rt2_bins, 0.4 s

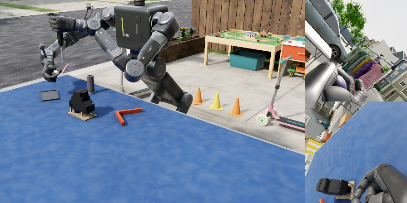R 484 -148 898, -22 97 -11, 91 16 -38, 0, tips 18 40 106, 19 53 108, 7 43 69, -10 41 62, -21 40 55. L 503 -155 1196, 29 -95 10, -94 -31 -13, 0, tips 35 -63 103, 20 -36 69, 5 -35 69, -9 -31 64, -22 -33 58. Base. Camera 1397 1328 1423, -69 -62 -38, -66 75 0

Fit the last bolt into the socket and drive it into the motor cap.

0 127 132 133 151 114 146 255 128 128 128 128 128 128 128 128 128 128 128 128 128 128 128 123 114 130 128 127 122 255 128 128 128 128 128 128 128 128 128 128 128 128 128 128 128 128 128 128
